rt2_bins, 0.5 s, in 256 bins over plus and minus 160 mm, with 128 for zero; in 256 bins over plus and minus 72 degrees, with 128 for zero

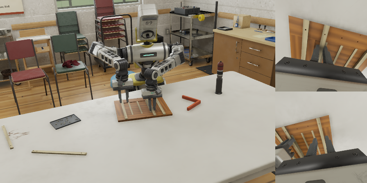R 554 -222 101, -1 0 -100, 3 -100 0, 26. L 541 -60 25, 1 0 -100, 3 -100 0, 13. Base. Camera 1919 -301 734, -91 11 -39, 14 99 -5

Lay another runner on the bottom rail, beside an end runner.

0 128 128 128 128 128 128 194 128 128 128 128 128 127 194 128 128 128
